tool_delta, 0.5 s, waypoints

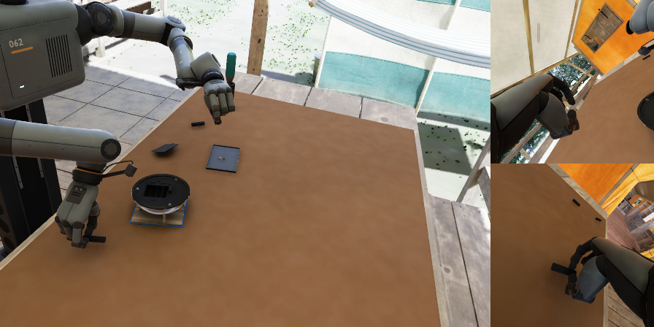R -301 686 665, 0 100 0, -27 0 -96, 1, tips 17 32 107, 25 56 109, 6 45 64, -13 42 57. L -17 494 933, 27 75 -60, -17 65 74, 1, tips 17 -34 108, 25 -59 109, 6 -44 75, -13 -40 67. Base. Camera 1478, 6 55 83, 99 -10 0

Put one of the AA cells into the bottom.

R512474458494498467499t501504498i499495497m500500500r500501500 L500500500500500500499t500500500i500500500m500500500r500500500 B500500500
